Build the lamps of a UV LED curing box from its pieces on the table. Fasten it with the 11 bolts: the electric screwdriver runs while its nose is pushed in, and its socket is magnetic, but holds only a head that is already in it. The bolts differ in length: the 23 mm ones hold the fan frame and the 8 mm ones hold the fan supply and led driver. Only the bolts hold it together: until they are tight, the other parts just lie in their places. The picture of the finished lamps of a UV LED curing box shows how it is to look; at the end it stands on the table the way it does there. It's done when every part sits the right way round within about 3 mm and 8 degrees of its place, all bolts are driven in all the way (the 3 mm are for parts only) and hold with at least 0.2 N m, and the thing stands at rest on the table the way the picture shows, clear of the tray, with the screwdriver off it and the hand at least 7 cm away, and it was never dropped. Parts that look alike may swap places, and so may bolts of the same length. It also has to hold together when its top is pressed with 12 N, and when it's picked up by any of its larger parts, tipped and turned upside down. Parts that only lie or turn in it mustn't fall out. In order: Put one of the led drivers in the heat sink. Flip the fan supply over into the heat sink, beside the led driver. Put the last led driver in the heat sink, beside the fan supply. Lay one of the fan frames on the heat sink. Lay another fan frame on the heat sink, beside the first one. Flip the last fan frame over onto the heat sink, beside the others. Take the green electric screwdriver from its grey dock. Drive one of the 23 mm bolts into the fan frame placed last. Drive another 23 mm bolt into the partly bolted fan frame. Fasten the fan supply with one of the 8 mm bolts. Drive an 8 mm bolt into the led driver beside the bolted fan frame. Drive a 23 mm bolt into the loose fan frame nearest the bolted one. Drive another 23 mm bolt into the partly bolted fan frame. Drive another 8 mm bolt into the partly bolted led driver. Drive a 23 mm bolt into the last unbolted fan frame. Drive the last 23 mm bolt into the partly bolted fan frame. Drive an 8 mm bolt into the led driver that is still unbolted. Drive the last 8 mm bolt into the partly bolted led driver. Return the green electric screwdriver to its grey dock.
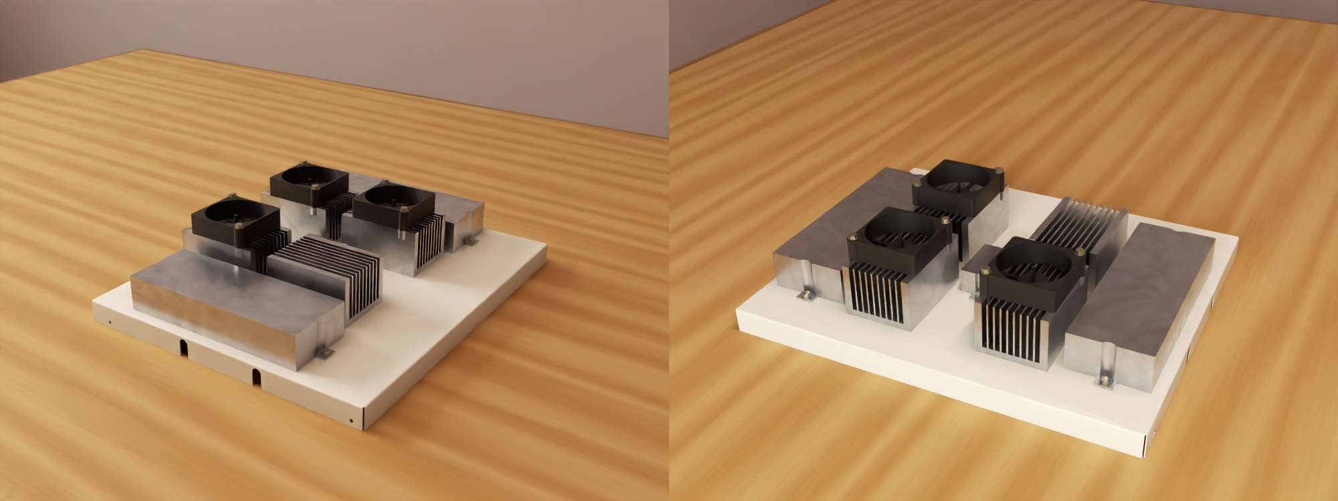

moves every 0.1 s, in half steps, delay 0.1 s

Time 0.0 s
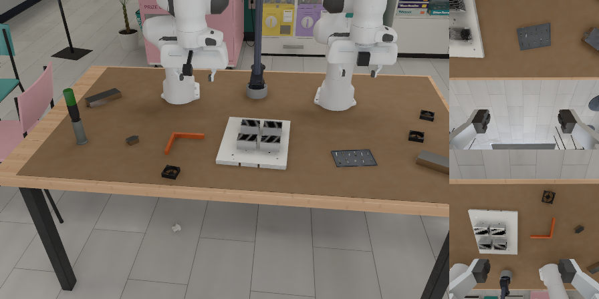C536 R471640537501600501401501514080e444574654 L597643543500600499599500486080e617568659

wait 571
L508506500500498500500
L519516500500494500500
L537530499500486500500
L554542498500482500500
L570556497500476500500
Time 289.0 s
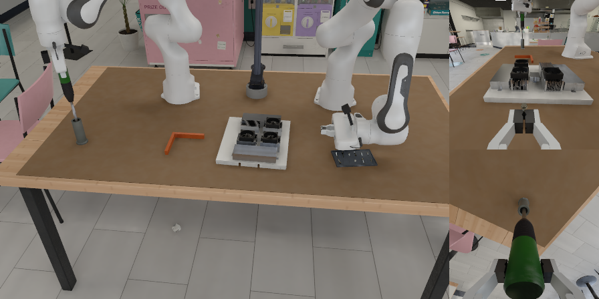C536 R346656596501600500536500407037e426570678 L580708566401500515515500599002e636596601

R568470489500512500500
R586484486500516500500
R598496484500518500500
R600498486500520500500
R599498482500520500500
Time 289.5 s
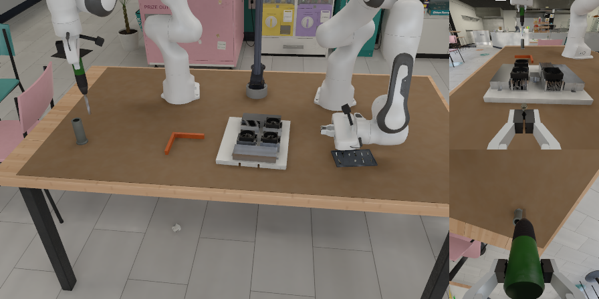C536 R365649593500600500524500403037e432569689 L580708566401500515515500599002e636596601

R597496474499518498500
R596496464499518498500
R594494458500520500500
R593494456500520500500
R591494461499518498500
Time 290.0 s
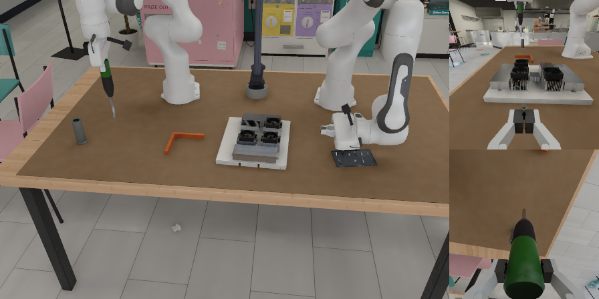C536 R390649586500600500505500400037e436569693 L580708566401500515515500599002e636596601

R592496465499518498500
R595498468500518500500
R598500472500516500500
R597500476500516500500
R597498482499516498500
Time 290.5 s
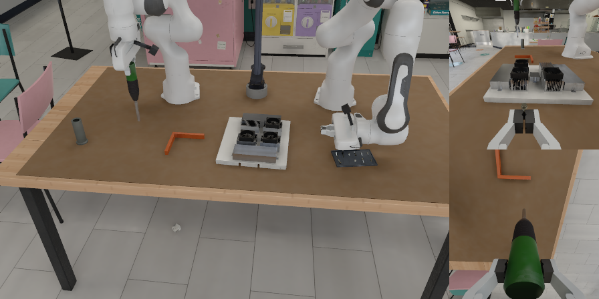C536 R415649577500600501488501401037e438569692 L580708566401500515515500599002e636596601

R597496489500516500500
R599496494498518501500
R602498498498518501500
R603498502499518498500
R604498505501516497500
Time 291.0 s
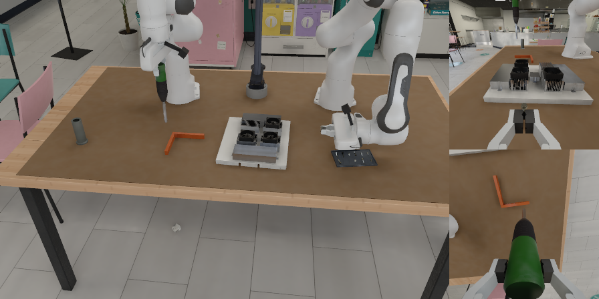C536 R441649574499600500471500404037e441569692 L580708566401500515515500599002e636596601

R601496508500518500500
R596498514500518500500
R596496514499520498500
R598496512499520498500
R600498505500518500500
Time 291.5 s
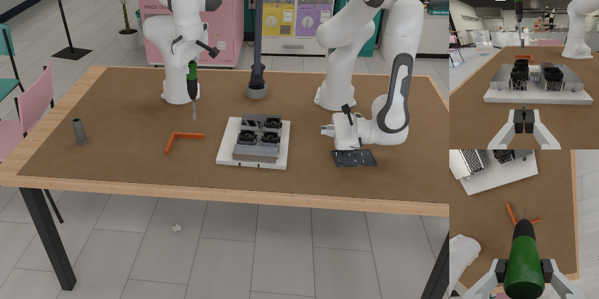C536 R467649577500600500454500411037e444569692 L580708566401500515515500599002e636596601

R601500500500518500500
R599498494500518500500
R598496491499518498500
R598496486499518498500
R600496486499520498500
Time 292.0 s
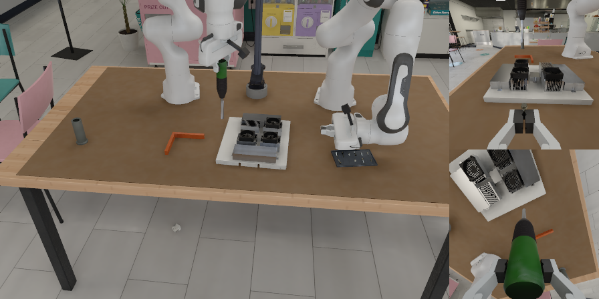C536 R493649577500600501439500421037e447569684 L580708566401501515515500599002e636596601

R600496486500520500500
R601500488500518500500
R601500488499518498500
R599500488499518498500
R596498485499518498500
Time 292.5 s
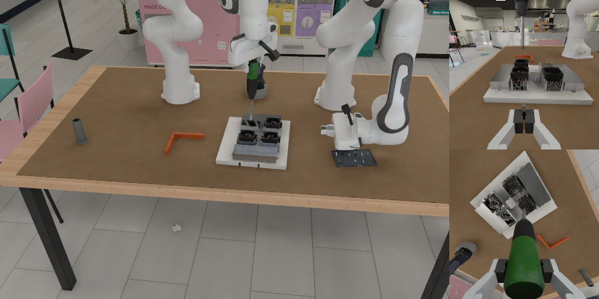C536 R520649573499600501426500433037e451571668 L580708566401501515515500599002e636596601

R598498484499518498500
R598496484499520498500
R601496488499520498500
R601496489499518498500
R601498489499518498500
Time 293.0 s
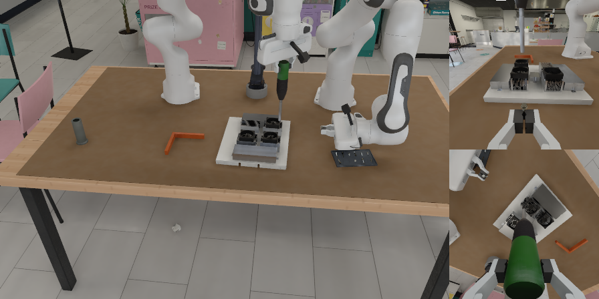C536 R545649570499600501414500448037e458578651 L580708566401501515515500599002e636596601

R601500488499518498500
R599500488500518500500
R591500489500518500500
R581498490497516499500
R560498492497510499500
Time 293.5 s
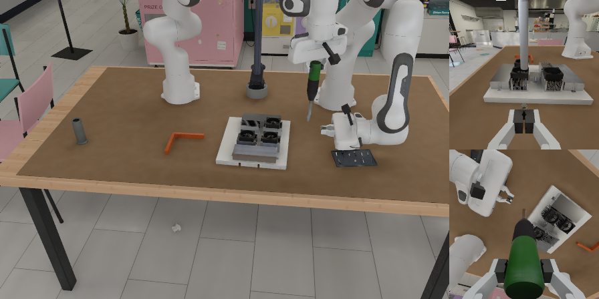C536 R571649567499600501407499464037e474594637 L580708566401501515515500599002e636596601

R539498496499506498500
R518498497499504498500
R506496498
hold
hold
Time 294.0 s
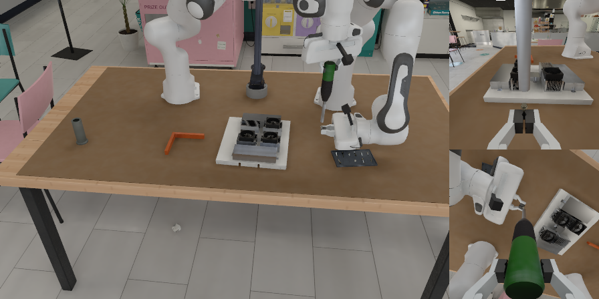C536 R580649565500600500405500470037e482602635 L580708566401500515515500599002e636596601

R500496500
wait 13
R500500500
R500502500
R500508500
R500512500
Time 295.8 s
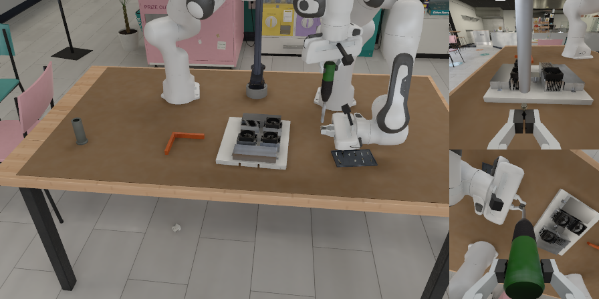C536 R580649566500600500405500469037e482602635 L580708566401500515515500599002e636596601

R500514500
R502512499
R502510499 L500498500
hold
R500500500
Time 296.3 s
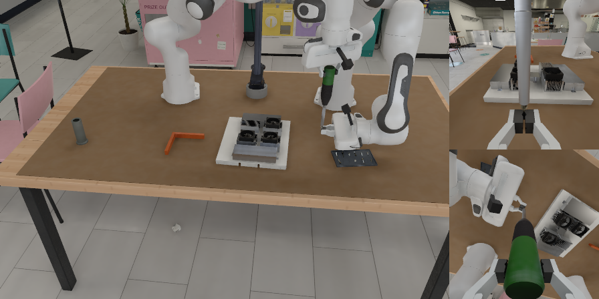C536 R581653565500600500405500469037e482602635 L580708566401500515515500599002e636596601

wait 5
R500498500
R500502500
R500504500
R500506500
R500506500
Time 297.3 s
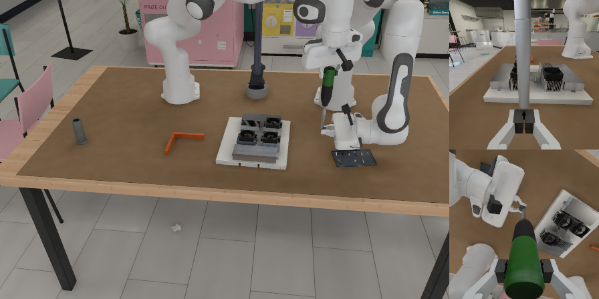C536 R581654565500600500405500469037e482602635 L580708566401501515515500599002e636596601

L500498500
hold
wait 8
Re506498506
hold
R500502500
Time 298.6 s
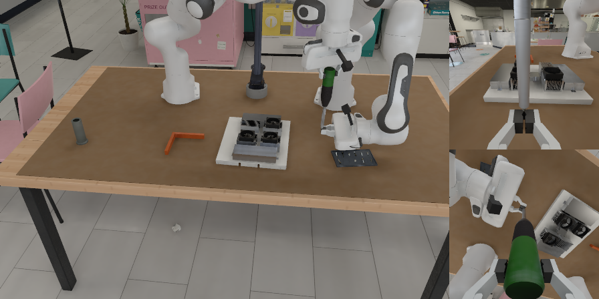C536 R581654565500600501405500470037e482602635 L580708566401501515515500599002e636596601

hold
R500504500
R500506500
R500508500
R500510500500498500500
R500510500500494500500
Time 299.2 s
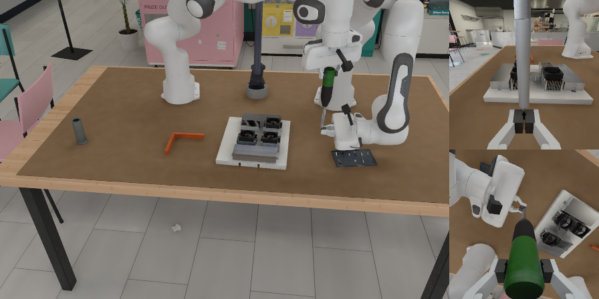C536 R581654565500600500405500470037e483602635 L580708566401501515515500599002e636596601

R500510500500486500500
R500508500501478502500
R500508500500472500500
R500508500500466500500
R500502500500464500500
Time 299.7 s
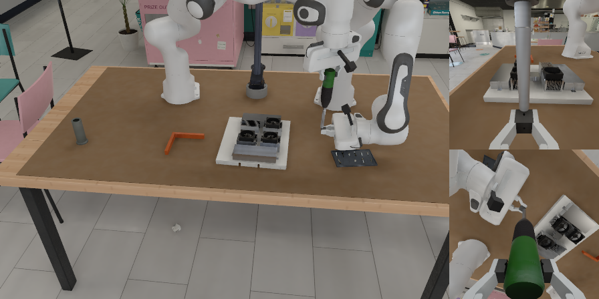C536 R581656565500600500411500455037e483602635 L580708566401501515515500599000e636596601

R500504500500462500500
R500504500500462500500
R500504500498462501500
R500508500498464501500
R499504498500462500500
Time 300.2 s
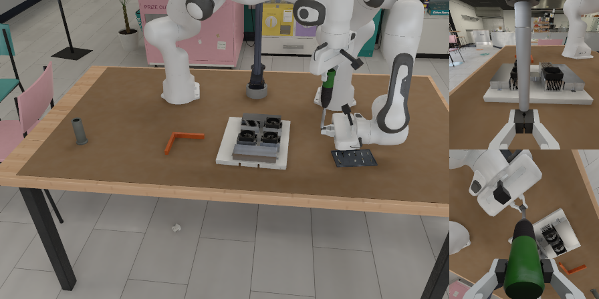C536 R581655566500600500431500428037e482603634 L580708566401501515515500599001e636596601

R499504498500462500500
R497504499500464500500
R498504501500464500500
R500504500498462501500
R501504502498464501500
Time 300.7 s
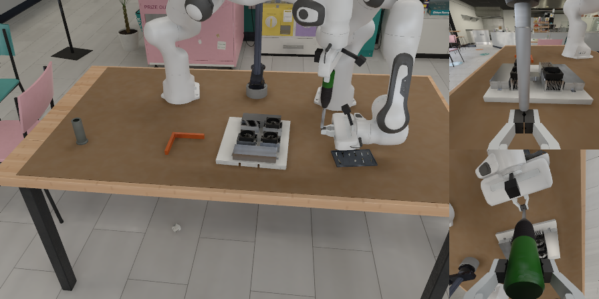C536 R581655566501600501460501409037e481603633 L580708566401501515515500599001e636596601

R499504498500468500500
R499504498500476500500
R499506498500484500500
hold
R500506500498496501500
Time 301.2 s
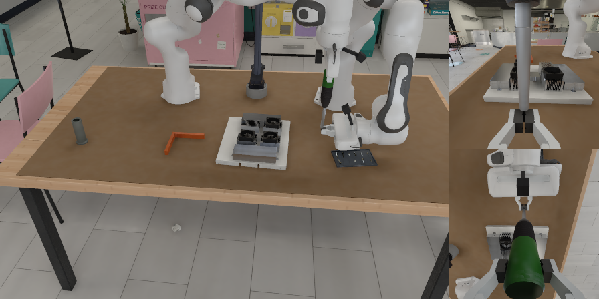C536 R581655566500600501484501401036e481603633 L580708566401501515515500599000e636596601

hold
R500504500500500500500
hold
hold
hold
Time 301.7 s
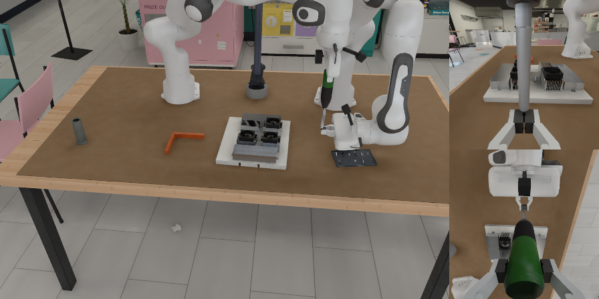C536 R581655566501600500486500401036e480603633 L580708566401501515515500599001e636596601

hold
hold
hold
hold
hold
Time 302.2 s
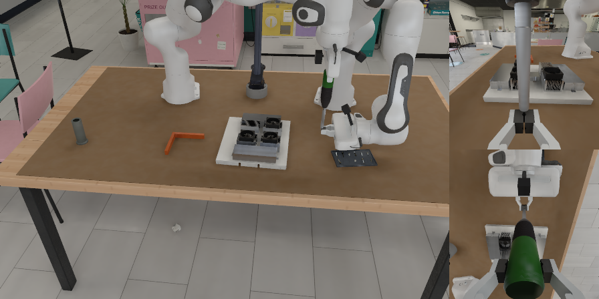C536 R581655566501600501486501401037e480603633 L580708566401501515515500599002e636596601

hold
hold
hold
hold
hold
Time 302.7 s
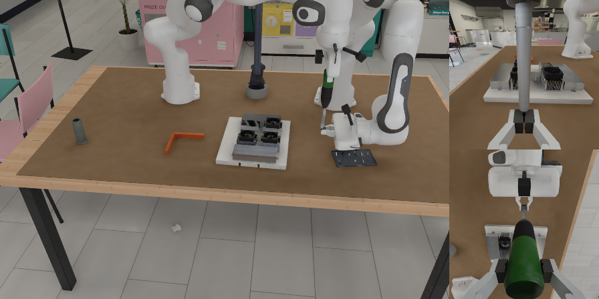C536 R581655566500600500486500401037e480603633 L580708566401501515515500599001e636596601

hold
hold
hold
hold
hold
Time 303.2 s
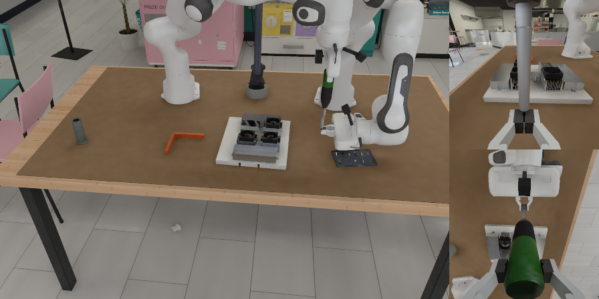C536 R581655566500600500486500401037e480603633 L580708566401501515515500599002e636596601

hold
hold
hold
hold
hold
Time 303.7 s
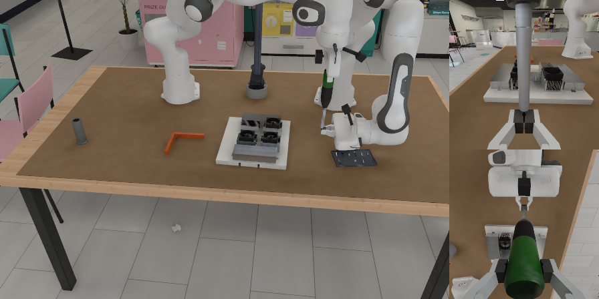C536 R581655566501600500486500401036e480603633 L580708566401501515515500599001e636596601

hold
hold
hold
hold
hold
